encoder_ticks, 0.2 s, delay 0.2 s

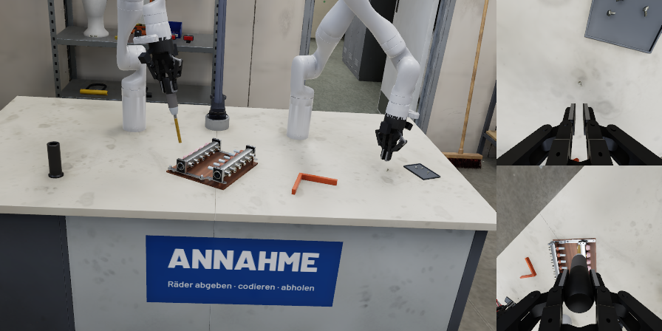R joints 20 8 4 100 -11 62 -47, 446 -162 1066, 13 21 -97, -56 -79 -24, 31. L joints -21 37 35 112 -38 45 -43, 371 603 832, 6 -7 -100, 84 55 1, 11. Camera 2093 -18 1566, -90 7 -42, 4 100 7
2275,2144,2093,3181,1918,2752,1517,31,1808,2472,2450,3319,1616,2555,1557,11

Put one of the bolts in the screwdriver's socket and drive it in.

2274,2143,2093,3181,1917,2753,1517,1,1797,2480,2476,3325,1557,2563,1455,11
